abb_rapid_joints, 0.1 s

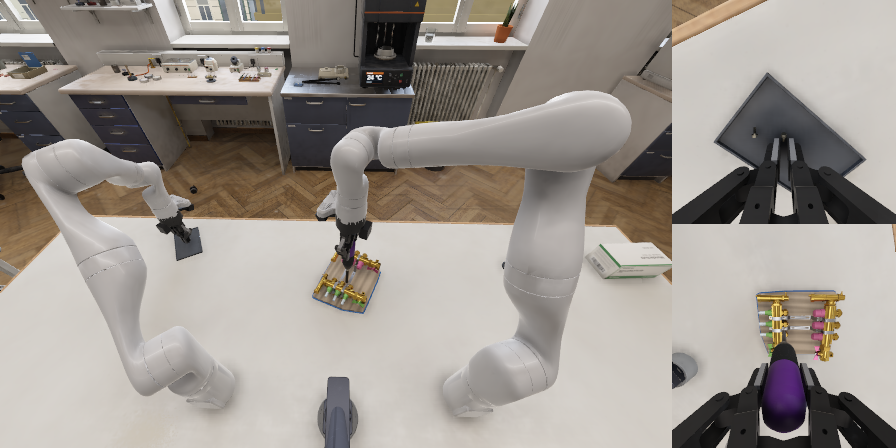R joints 17 26 -42 93 18 68 3, 365 -22 243, 0 0 -100, 91 -42 0, 35. L joints -37 55 -12 74 12 52 44, 567 630 28, 0 0 -100, -36 -93 0, 8. Camera -81 2 826, 68 2 -73, 3 -100 0
T_ROB_R: MoveAbsJ [16.6,25.9,-41.7,92.7,18.1,68.3,3.1], vmax, fine, tool0;
T_ROB_R: g_MoveTo 34.9;
T_ROB_L: MoveAbsJ [-37.0,55.1,-12.0,73.7,12.2,52.4,43.7], vmax, fine, tool0;
T_ROB_L: g_MoveTo 7.7;

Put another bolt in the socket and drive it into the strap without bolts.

T_ROB_R: MoveAbsJ [16.6,25.9,-41.7,92.6,18.0,68.4,3.1], vmax, fine, tool0;
T_ROB_R: g_MoveTo 0.0;
T_ROB_L: MoveAbsJ [-36.9,55.1,-11.9,73.7,12.0,52.4,43.4], vmax, fine, tool0;
T_ROB_L: g_MoveTo 3.6;
